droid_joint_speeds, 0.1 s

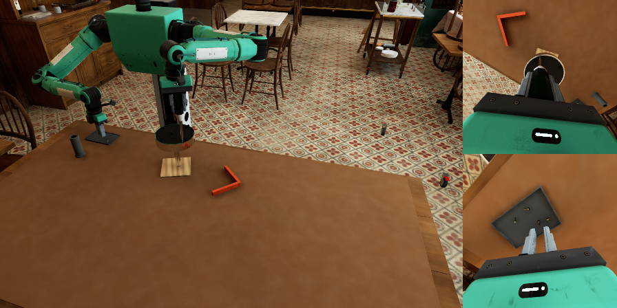R joints 48 38 -76 119 -125 94 102, 423 -124 48, 0 -1 -100, 43 90 -1, 17. L joints 98 66 -89 105 96 -98 68, 550 391 330, 0 0 -100, 47 -88 0, 33. Torso joints 663. Base. Camera 1484 879 864, -78 -23 -59, -29 96 0

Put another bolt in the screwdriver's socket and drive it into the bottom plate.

[0.03, 0.01, -0.18, -0.11, -0.05, -0.18, 0.08, 0.92, 0.01, 0.00, 0.01, -0.01, 0.01, -0.02, 0.00, 1.00, -0.010, 0.000, 0.000, 0.00]
